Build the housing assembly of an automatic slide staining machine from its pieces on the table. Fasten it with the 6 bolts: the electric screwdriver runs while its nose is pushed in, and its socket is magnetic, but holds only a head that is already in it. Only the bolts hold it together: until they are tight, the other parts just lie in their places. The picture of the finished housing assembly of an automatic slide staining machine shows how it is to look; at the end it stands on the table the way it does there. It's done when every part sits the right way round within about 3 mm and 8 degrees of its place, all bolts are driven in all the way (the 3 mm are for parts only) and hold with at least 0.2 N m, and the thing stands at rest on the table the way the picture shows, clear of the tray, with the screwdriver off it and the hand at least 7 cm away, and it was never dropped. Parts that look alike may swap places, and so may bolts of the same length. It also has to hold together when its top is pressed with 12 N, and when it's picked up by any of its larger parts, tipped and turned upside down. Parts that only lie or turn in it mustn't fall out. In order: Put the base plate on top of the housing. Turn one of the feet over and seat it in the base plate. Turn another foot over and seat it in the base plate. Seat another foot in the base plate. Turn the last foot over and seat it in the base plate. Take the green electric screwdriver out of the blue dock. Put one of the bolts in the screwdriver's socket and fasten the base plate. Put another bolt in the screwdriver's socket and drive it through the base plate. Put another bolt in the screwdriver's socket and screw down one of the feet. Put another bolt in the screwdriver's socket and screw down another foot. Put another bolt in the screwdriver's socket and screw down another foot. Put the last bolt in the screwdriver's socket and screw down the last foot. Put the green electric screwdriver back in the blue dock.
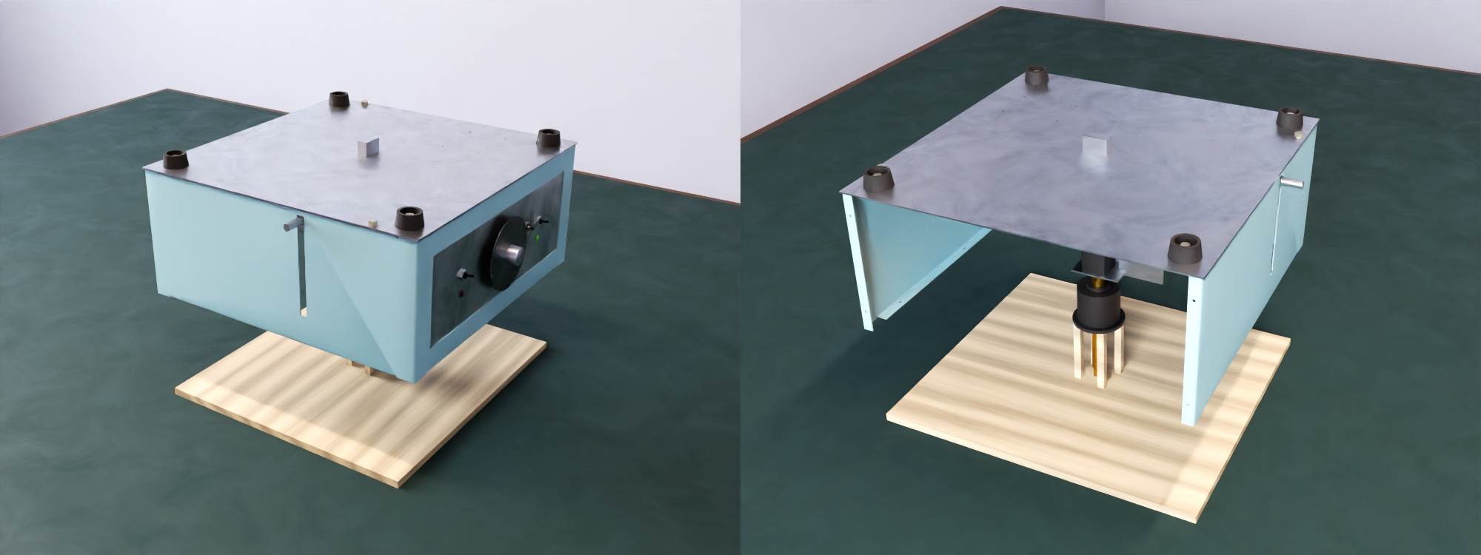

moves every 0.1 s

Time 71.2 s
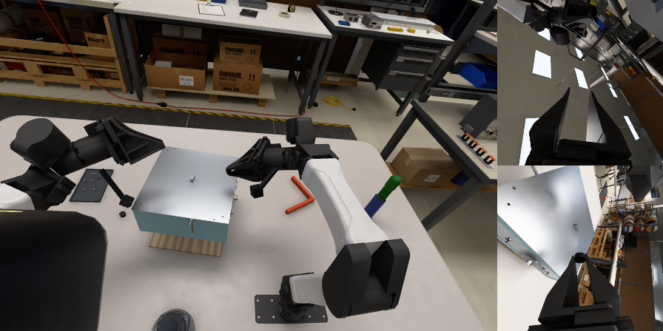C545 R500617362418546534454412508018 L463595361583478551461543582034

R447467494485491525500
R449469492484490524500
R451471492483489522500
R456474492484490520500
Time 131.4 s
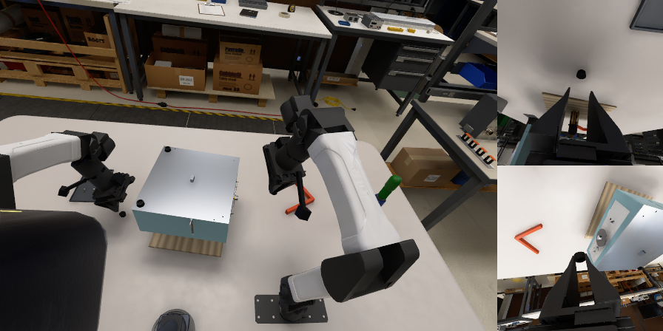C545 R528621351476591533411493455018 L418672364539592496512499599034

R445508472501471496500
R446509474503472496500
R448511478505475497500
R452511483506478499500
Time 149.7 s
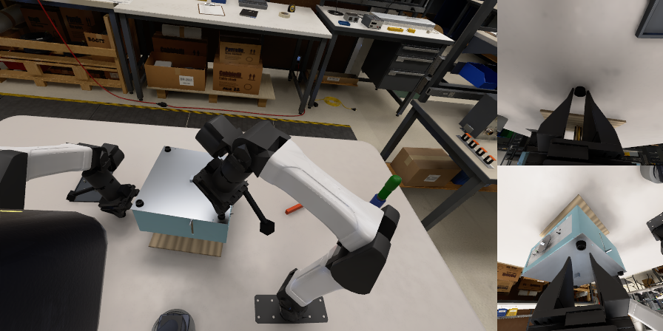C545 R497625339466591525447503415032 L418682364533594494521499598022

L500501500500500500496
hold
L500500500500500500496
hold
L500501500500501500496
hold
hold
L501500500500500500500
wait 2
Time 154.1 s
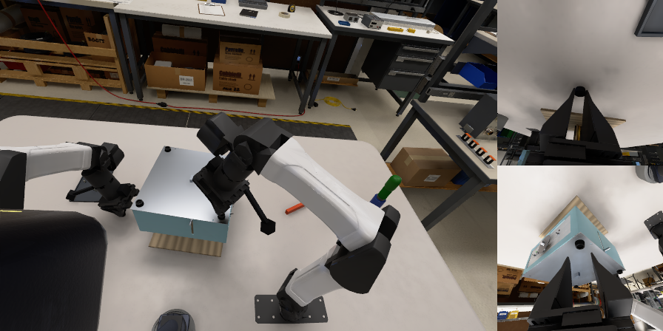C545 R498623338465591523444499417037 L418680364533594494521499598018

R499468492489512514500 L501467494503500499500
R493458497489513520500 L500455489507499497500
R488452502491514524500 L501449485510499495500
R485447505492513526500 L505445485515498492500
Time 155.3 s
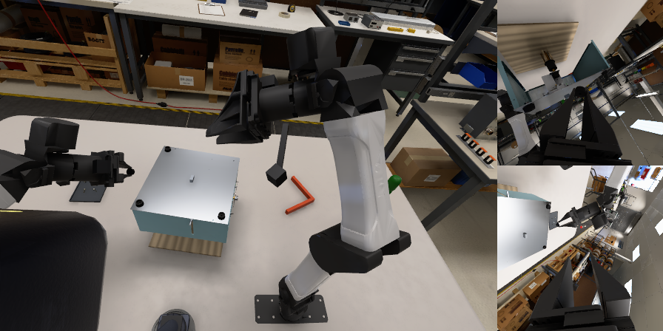C545 R490567339410539518457425450034 L438625365565551557490432573018

R501474500500500510500 L543448505516502472500
R501486499500500505500 L542447501514504471500
L541447497512506470500
L539447492510508470500
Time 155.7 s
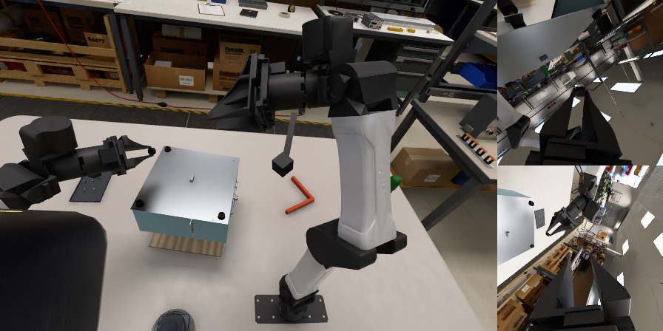C545 R491560339407531518464421450034 L453606367579513560467426559018

L537447488508510470500
L535447483506512470500
L534448477505514469500
L533450472503517469500
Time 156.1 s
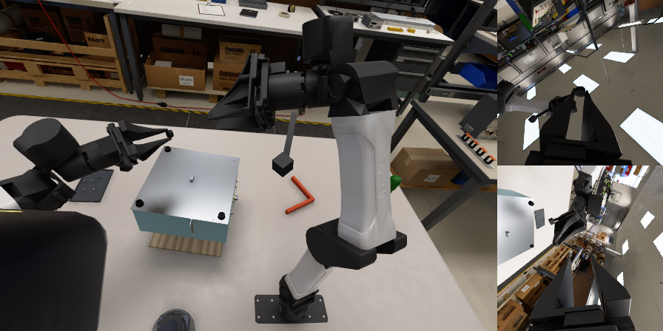C545 R491560339407531518464421450034 L467586362584475548448437558018

L531453467502519470500
L527457464501521471500
L525461463500522472500
L523467463498523473500
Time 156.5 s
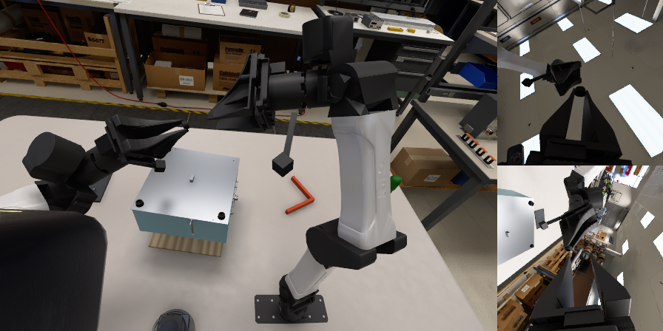C545 R491560339407531518464421450034 L478570350578442525445456571018

L521475466497523477500
L516483474498519483500
L511489482499513489500
L505494490499506494500
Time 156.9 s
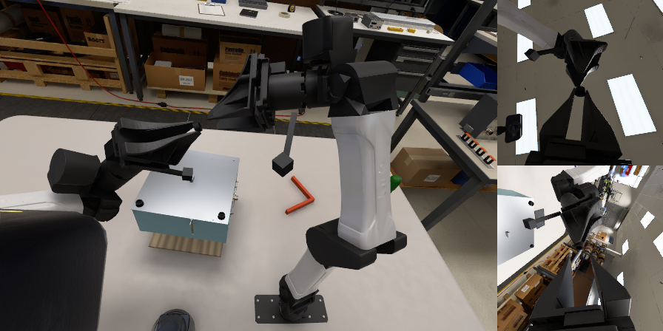C545 R491560339407531518464421450034 L485563340567426509454469583018

L502498496499502497500
hold
hold
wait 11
R499500500
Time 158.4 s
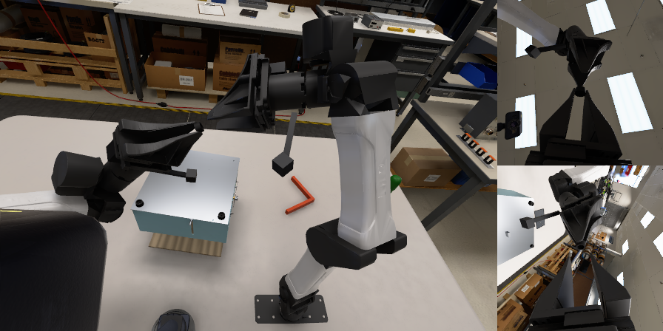C545 R491560339407531518464421450034 L486562339565424507456471585018

R497501499500499501500
R494502499
R490502499500500501500
R489503498
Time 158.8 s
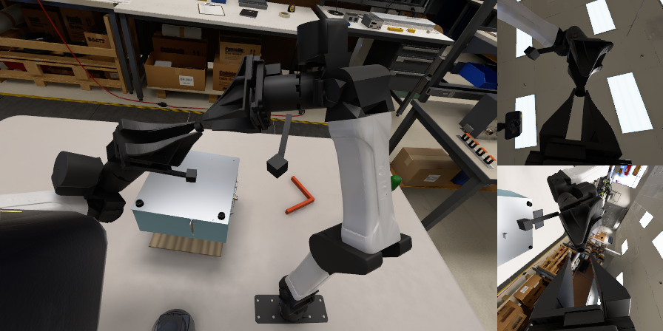C545 R488561338406530518465421450034 L486562339565424507456471585018

R490503498
R492503498
R494503499
hold
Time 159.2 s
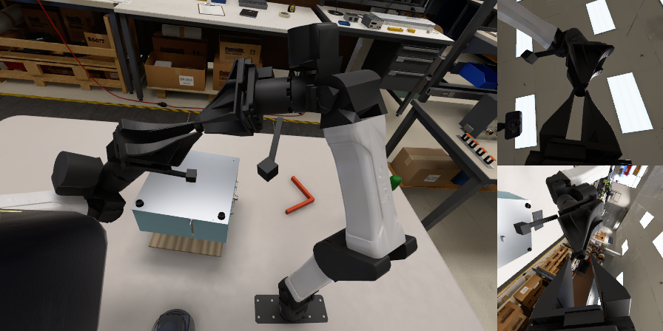C545 R486562338406530518465421450034 L486562339565424507456471585018

hold
R499500500
R499500500500500501496
hold
R500500500500500500496
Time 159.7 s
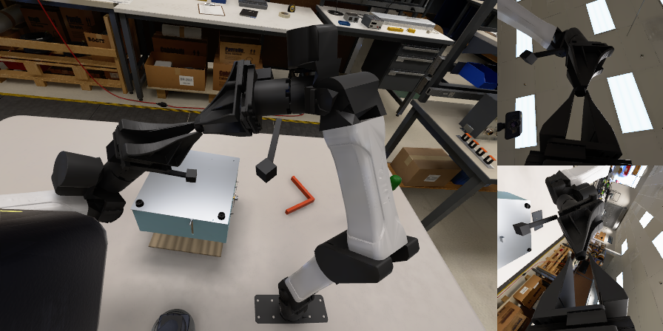C545 R485563338406529518466420450030 L486562339565424507456471585018

hold
R500500500500500500496
hold
R500500500500500500496
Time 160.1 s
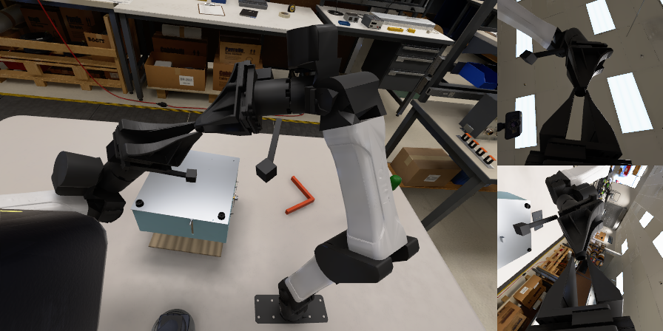C545 R485563337406530518466420450022 L486562339565424507456471585018

hold
R500500500500500500496 L499499500
hold
R500500500500500500496
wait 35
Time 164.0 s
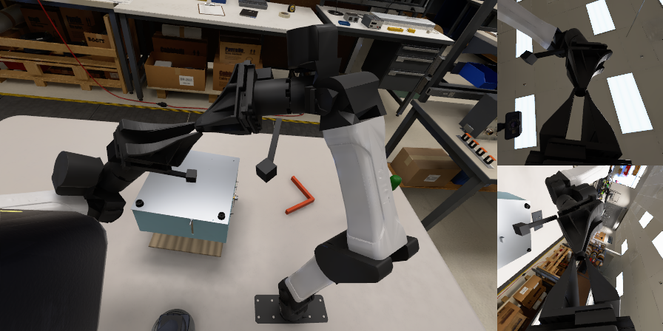C545 R485562337406529518466420450018 L486562339565424508456471585018

L499499500500500499514
hold
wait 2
R501499500 L499500500
R502498500 L496501499
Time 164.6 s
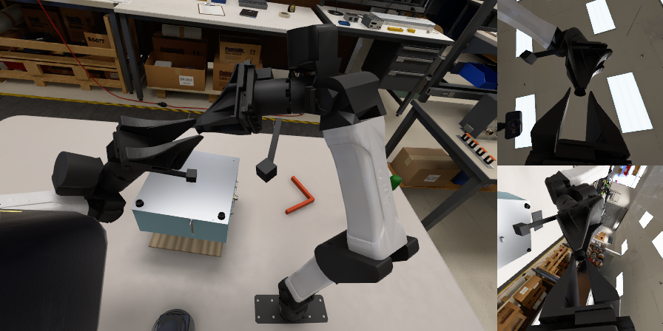C545 R485562338406529518466420450018 L486562339564424507456471585032

R505498502 L492504499500500500496
R510499506500500498500 L484508501499500502500
R513502514500500496500 L476513507498499504500
R513508526502501495500 L469519515496497508500
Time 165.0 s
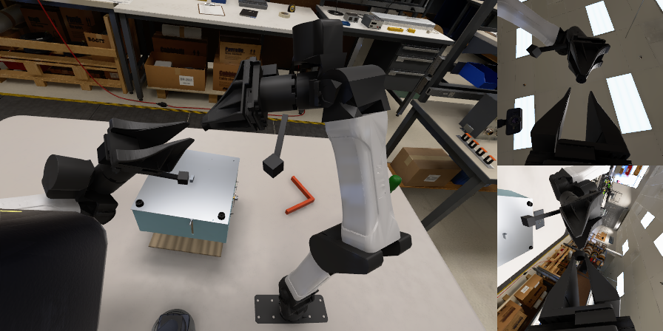C545 R488562340407532518464421450018 L481565339566425509456471585032

R511515537505502493500 L467526525492495513500
R508521544507503491500 L469531534486494515496
R506527548507504489500 L471535542481493516500
R504533546506504488500 L473535547477492514496
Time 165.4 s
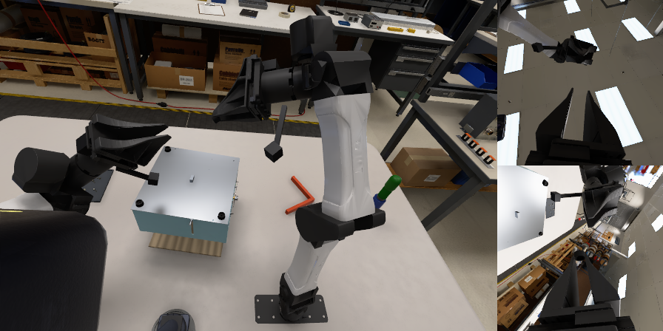C545 R491569356411540524454430446018 L468576351576440525454477586024

R503538543504504486500 L473535549475492512500
R503543539502504483500 L472532548473491510496
R504548536500504481500 L471530547472491508500
R505551530499504480500 L470529546471490506500
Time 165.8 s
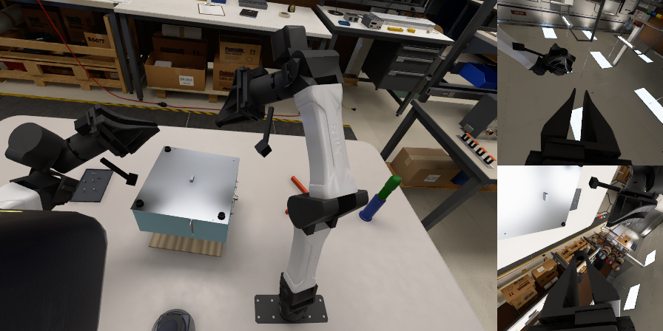C545 R491585371423556531438443446018 L457588369578464551445501584016

R507552525498503479500 L468530545470490503500
R511553521497502477500 L465530543469489501500
R514554518497501475500 L462530541469488500500
R517554515497500473500 L460530537469488499503
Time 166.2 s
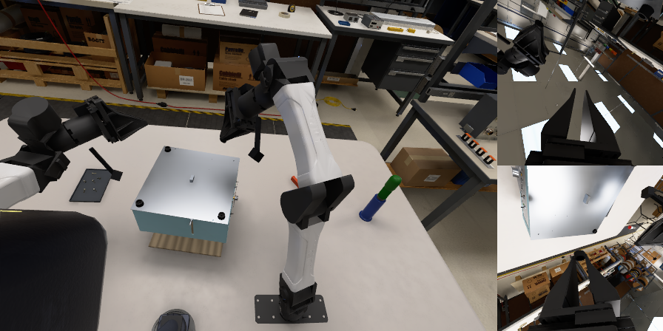C545 R495605379443576531422463449018 L444599385569490572434531568016

R518552515499500473500 L458530534469487497500
R518547518502500473500 L457531531469486495496
R516538520504499477500 L457532529469486494500
R513527519505499483500 L457532527469485494500
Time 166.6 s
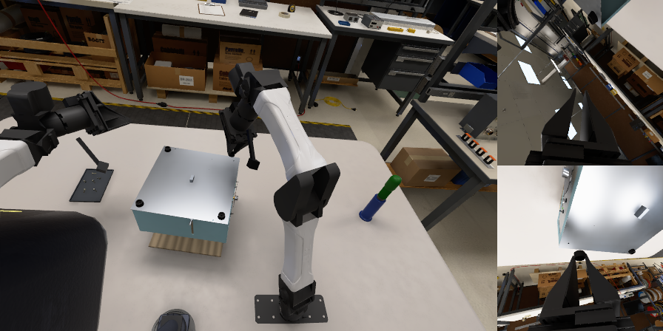C545 R501622386472590534415493448018 L427611396556516581428558538015

R508516515504500489500 L456532524469485493500
R504508509 L454534521469484492500
R501503504501500498500 L453536519470483491500
L452538517470483491503
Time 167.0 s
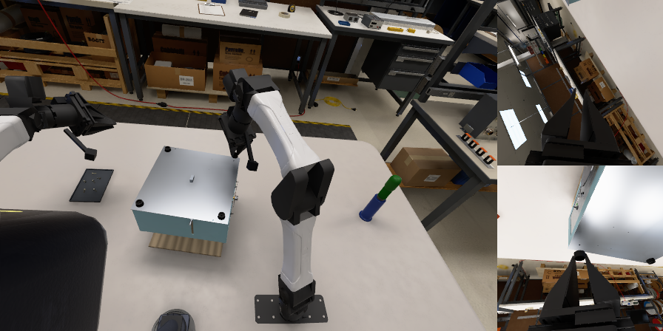C545 R503626390480591537414503448018 L413621403544539580431572503015

L453539514470483491500
L455541512471483491496
L457543509471483491500
L459545507472483492500
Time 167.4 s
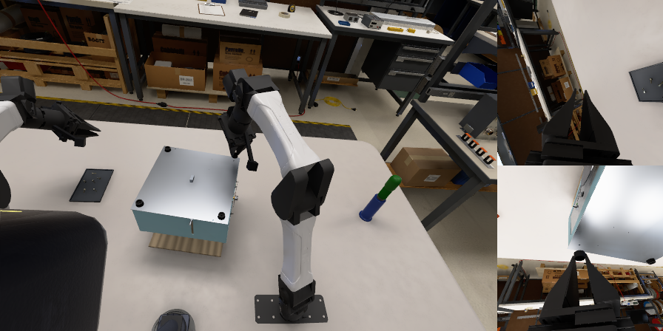C545 R503626390480591537414503448018 L393638408534565568447573456014

L462546504474484493500
L465547502475485494500
L470544500478488495500
L478535499484491497500
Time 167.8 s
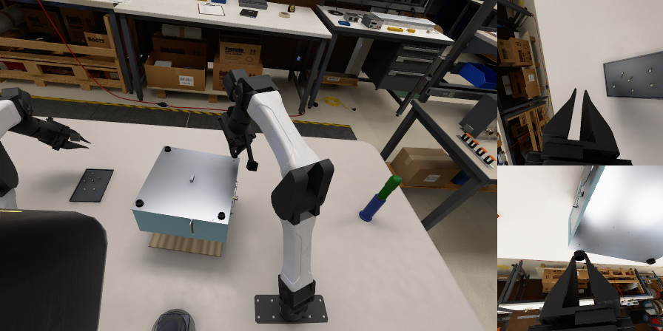C545 R503626390480591537414503448018 L381653409530580553463560429014

L487524499490495498500
L494512500495497499500
L498505500
hold
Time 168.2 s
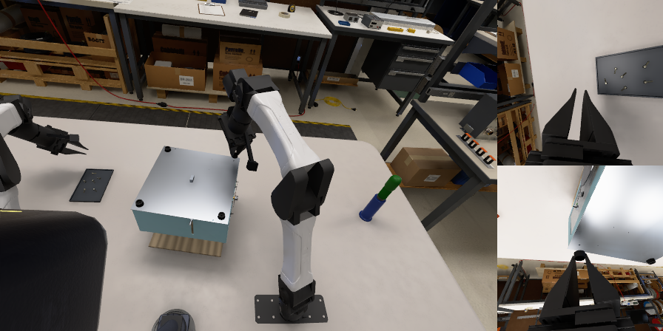C545 R503626390480591537414503448018 L377661408529584545470553421014

hold
L499501500
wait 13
R500502500
R500504500
R500507500
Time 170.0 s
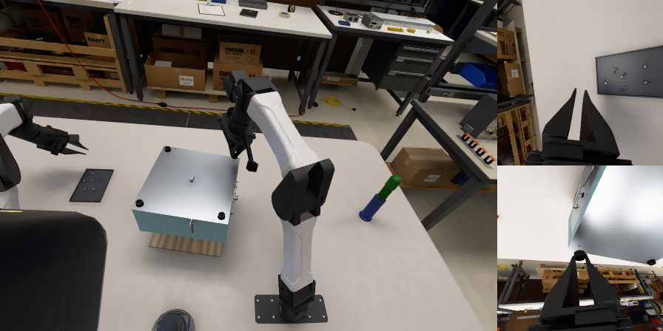C545 R503627390480591537414503448018 L377661408529585545470553420014

R500509501
R500510500
R499509500
R500506500
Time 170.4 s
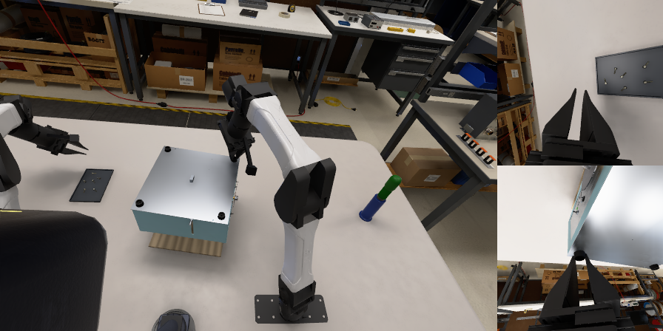C545 R503630390480591537414503448018 L377661408529585545470553420014

R500503501
hold
R500501501500500500515
hold
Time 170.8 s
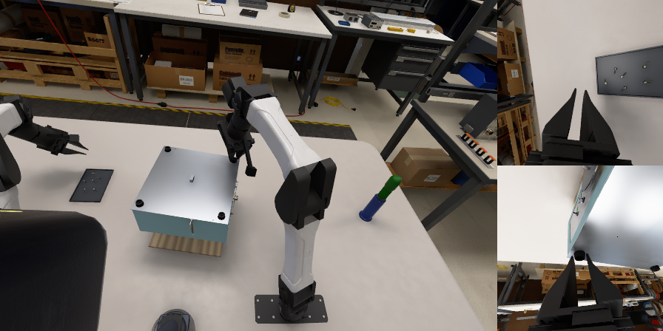C545 R503631390480591537415503448022 L377661408529585545470553420014

hold
hold
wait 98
L500500499500500500496
R499499501 L503500496500504501500
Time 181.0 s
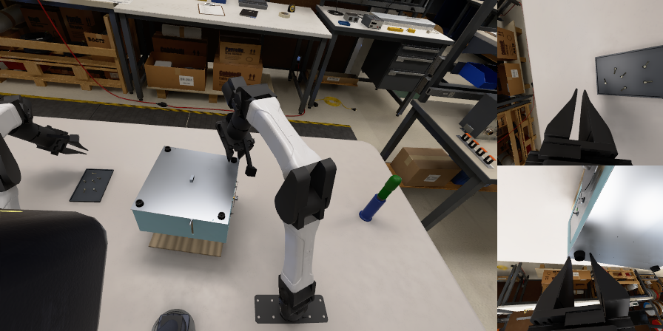C545 R503632390480591537414503448033 L377661408529585545470553420011

R499496501 L509498492501509501497
R500492501 L517495484503516502500
R501488500500500500529 L526492477505524503497
R505485497500500498500 L531491470507530504500
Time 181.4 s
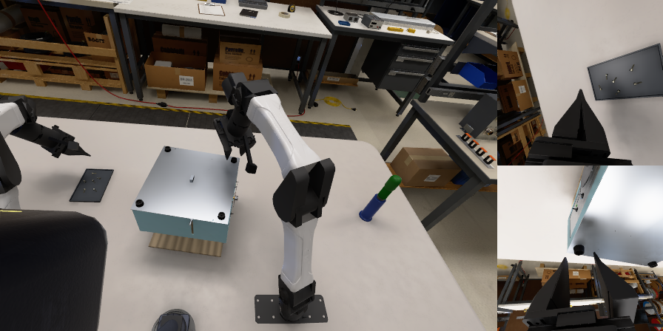C545 R503628390480591538414503448057 L384659402536584540450554432000

R511483493501501495500 L532489467508532504500
R524484491501503491500 L530488466509533504500
R538487490502504487500 L529488467510533504500
R548492488501506486500 L528488468511533504500
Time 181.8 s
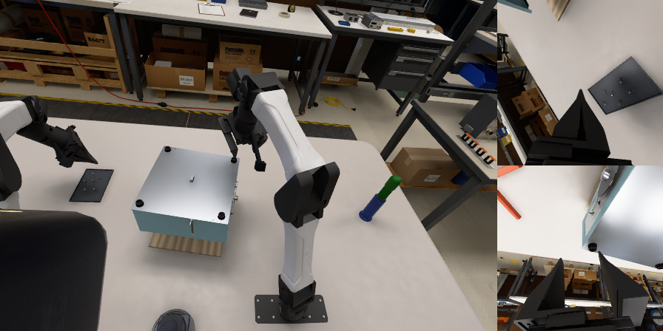C545 R511623388490591540414512451062 L395655392546582533427556461000

R555498487500508486500 L526487468512532504500
R557506488499511488500 L524488469513532503500
R556512490500512490500 L523488469513532503500
R556518495503513493500 L522488469514532503500
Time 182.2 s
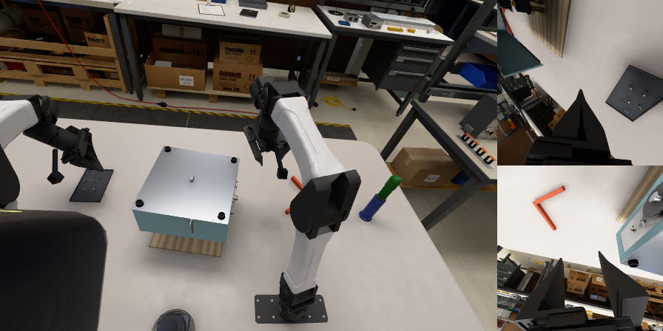C545 R534625384512591540411528465062 L405650379555580524416554509000

R554521501506514495500 L521488469514531503500
R553524505508516497500 L521489470515531502500
R552526507510516498500 L521490471515531502500
R551528507512516499500 L521490471515531502500
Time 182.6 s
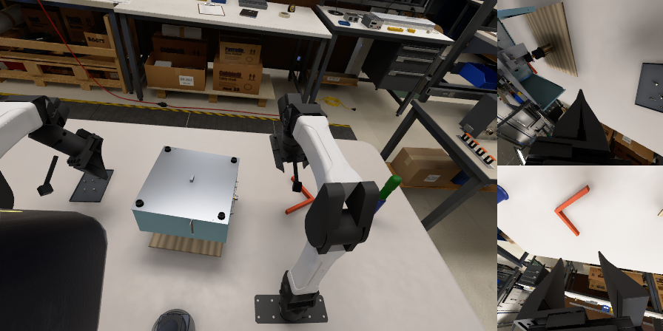C545 R554635387524585546407534487062 L414646369560579517427545551000

R551529505513516500500 L521490471516531502500
R550529502514516500500 L521489471516531502500
R550528500515516500500 L520489472516530502500
R551527497516516500500 L520490472517530501500
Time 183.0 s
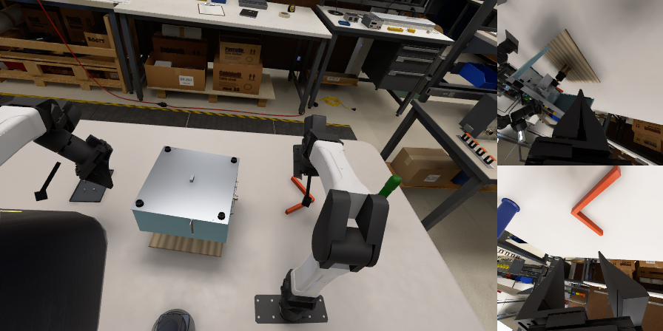C545 R573645389534576556406533513062 L422642358562578509453528583000

R553526494517517500500 L521490471517530501500
R553524491519516499500 L523491471518529502500
R552521488521516498500 L525492473518527503500
R552515485523516497500 L525492478516522504500
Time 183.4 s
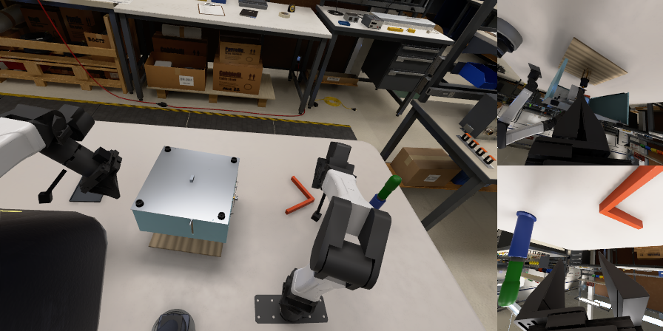C545 R593654386548560564412527540062 L431639349561579504486506599000

R552508483525516496500 L524493483513516503500
R552500480526514494500 L520495489508509502500
R552493477527513492500 L516497494504504501500
R548484475526511490500 L512498498
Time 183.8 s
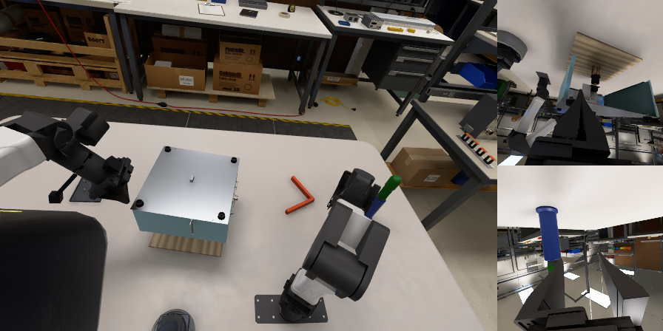C545 R611654380561537570422516560062 L438637345560580505497496600000

R541477475524508489500 L507499500
R530477480519506490500 L504500500
R520481485514504492500
R510489492
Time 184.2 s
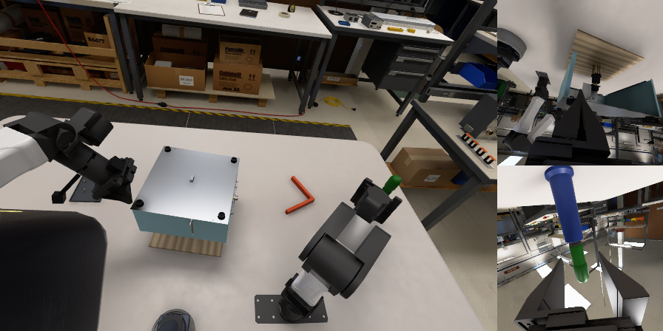C545 R624646373571509570429508570062 L440637345559580505498496600000

R504495496503501498500
hold
hold
hold
R500500500
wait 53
L502500501
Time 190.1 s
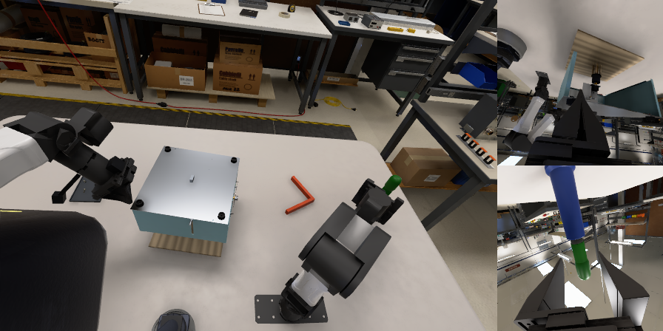C545 R624645372571508570430507571062 L440637345559580504498496600000

L504500501
L504500501501500499500
L503499501
L503500500
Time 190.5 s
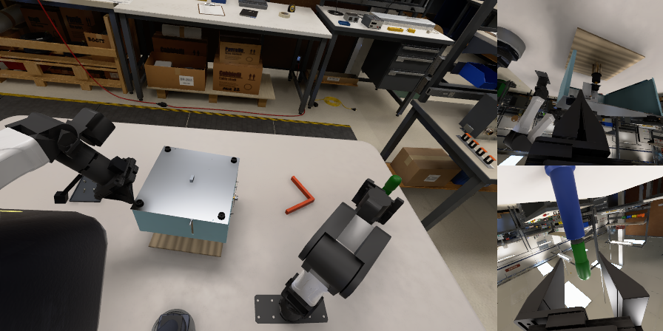C545 R624645372571508570430507571062 L441637345560580505498495600000

L503500500
L503500500
hold
hold
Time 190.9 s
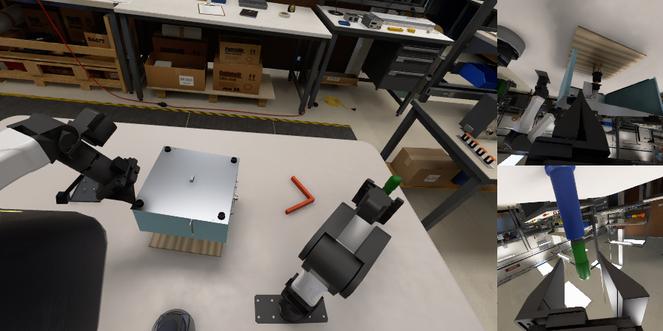C545 R624645372571508570430507571062 L442637345560580505498495600000

hold
L500500501500500500500
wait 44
L501499499
L502499499500500499500
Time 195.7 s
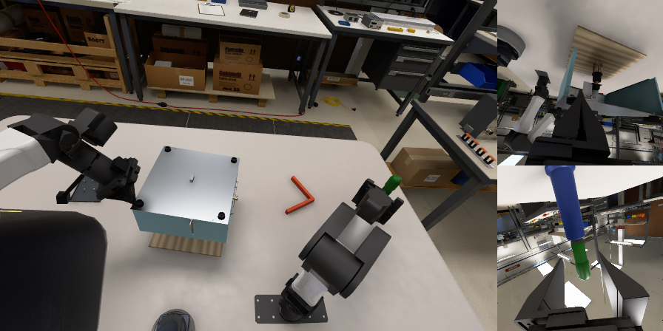C545 R624645372571508570430507571062 L442637345560580505498495600000

hold
hold
hold
L502499500
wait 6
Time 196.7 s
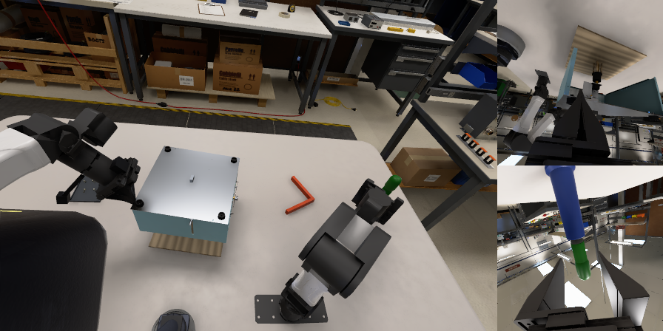C545 R624645372571508570430507571062 L442637345560580505498495600000

hold
hold
hold
hold
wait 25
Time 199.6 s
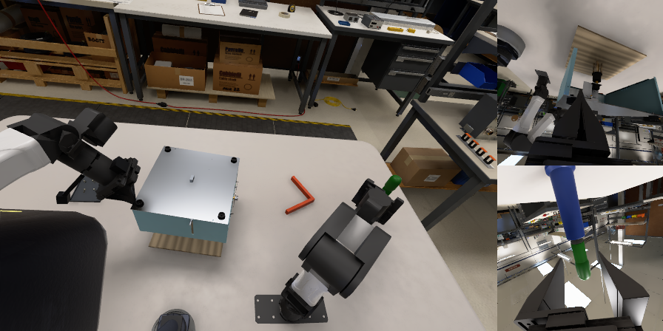C545 R624645372571508570430507571062 L442637345560580505498495600000

hold
hold
hold
hold
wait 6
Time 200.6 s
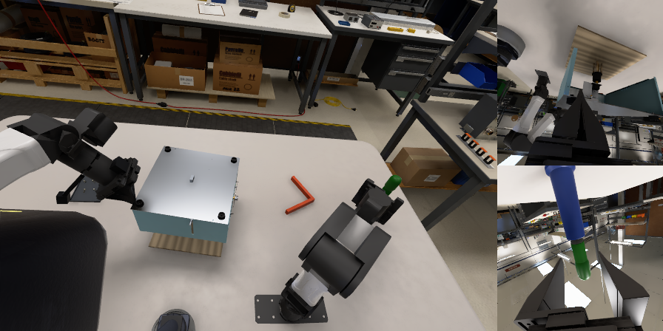C545 R624645372571508570430507571062 L442637345560580505498495600000

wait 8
L503499500500501498500
L504498499
hold
L504498499500501497500
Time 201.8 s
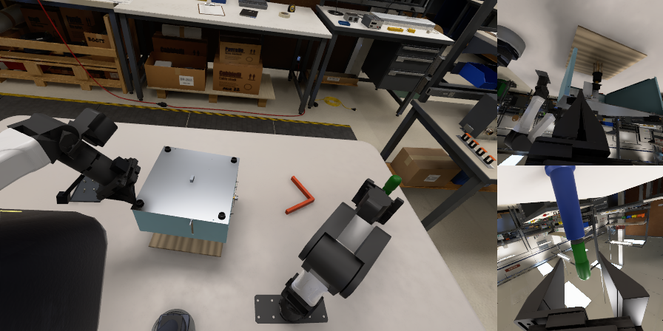C545 R624645372571508570430507571062 L443637345560580505498495600000

hold
hold
hold
hold
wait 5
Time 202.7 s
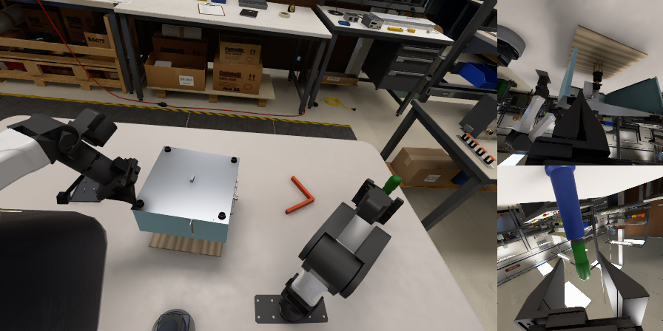C545 R624645372571508570430507571062 L443637345561579505498495600000

hold
hold
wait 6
L505497499
hold
